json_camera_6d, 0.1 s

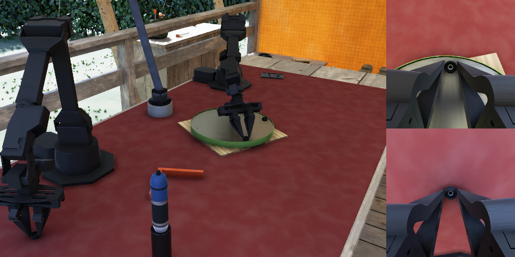R -359 232 841, 0 91 42, -100 -2 5, 19. L 174 21 1229, 17 96 -23, -96 11 -24, 19. Camera 589, 0 -90 -43
{"right": {"position": [-0.359, 0.232, 0.841], "rotation": [-0.052, 0.423, -0.905, -0.999, -0.024, 0.046], "gripper": 0.019}, "left": {"position": [0.174, 0.021, 1.229], "rotation": [0.205, -0.264, -0.942, -0.964, 0.114, -0.242], "gripper": 0.019}}

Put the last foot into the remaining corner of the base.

{"right": {"position": [-0.359, 0.232, 0.841], "rotation": [-0.052, 0.423, -0.905, -0.999, -0.024, 0.046], "gripper": 0.018}, "left": {"position": [0.172, 0.021, 1.229], "rotation": [0.205, -0.264, -0.943, -0.963, 0.115, -0.242], "gripper": 0.034}}
